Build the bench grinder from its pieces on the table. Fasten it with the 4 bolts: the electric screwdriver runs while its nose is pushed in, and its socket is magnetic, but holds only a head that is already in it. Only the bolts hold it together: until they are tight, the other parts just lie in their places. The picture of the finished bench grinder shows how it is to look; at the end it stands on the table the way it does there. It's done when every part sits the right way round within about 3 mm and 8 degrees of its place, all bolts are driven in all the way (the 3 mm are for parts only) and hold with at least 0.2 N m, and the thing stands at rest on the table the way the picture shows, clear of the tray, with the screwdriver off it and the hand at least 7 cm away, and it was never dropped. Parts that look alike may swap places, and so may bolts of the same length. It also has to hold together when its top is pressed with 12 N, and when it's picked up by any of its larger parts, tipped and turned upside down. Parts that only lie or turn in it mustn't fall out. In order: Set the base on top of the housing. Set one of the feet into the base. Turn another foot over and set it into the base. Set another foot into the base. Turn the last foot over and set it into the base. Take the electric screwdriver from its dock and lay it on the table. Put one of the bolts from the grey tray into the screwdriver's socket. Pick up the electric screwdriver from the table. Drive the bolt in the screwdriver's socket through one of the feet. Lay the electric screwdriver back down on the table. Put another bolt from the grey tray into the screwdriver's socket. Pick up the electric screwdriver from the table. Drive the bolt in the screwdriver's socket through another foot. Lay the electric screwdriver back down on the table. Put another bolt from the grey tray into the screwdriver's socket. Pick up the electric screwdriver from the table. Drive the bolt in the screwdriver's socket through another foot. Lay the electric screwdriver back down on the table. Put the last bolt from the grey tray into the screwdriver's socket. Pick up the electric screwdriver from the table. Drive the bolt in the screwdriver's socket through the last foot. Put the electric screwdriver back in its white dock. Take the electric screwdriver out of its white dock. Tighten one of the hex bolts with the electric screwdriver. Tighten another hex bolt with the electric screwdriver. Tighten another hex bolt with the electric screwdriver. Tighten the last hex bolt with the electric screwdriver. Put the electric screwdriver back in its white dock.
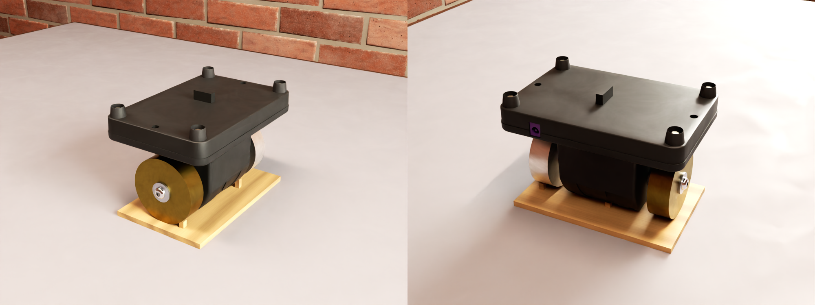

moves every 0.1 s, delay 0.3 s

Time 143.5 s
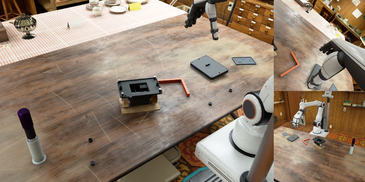C537 R571622527500600499443500582136t521485675i530648677m506649678r482650673l460647646e619568403

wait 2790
R500499500
R500494500e500494500
R500486500e500486500
R501479500e500478500
R501477500e500476500
R500478500e500477500
R500484500e500482500
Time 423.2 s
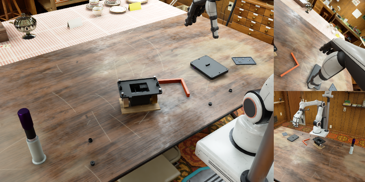C537 R571618527500600499443500582136t521485675i530648677m506649678r482650673l460647646e619563403

hold
hold
hold
hold
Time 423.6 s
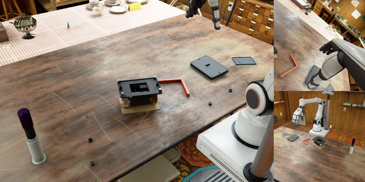C537 R571610527500600499443500582136t521485675i530648677m506649678r482650673l460647646e619556403

hold
hold
R500499500
hold
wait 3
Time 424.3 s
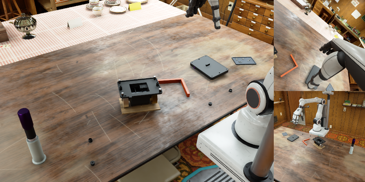C537 R571610527500600499443500582136t521485675i530648677m506649678r482650673l460647646e619556403

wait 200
R501497500
R501490500e500490500
R500481500e500480500
R500477500e500475500
R500478500e500476500
R501481500e500479500
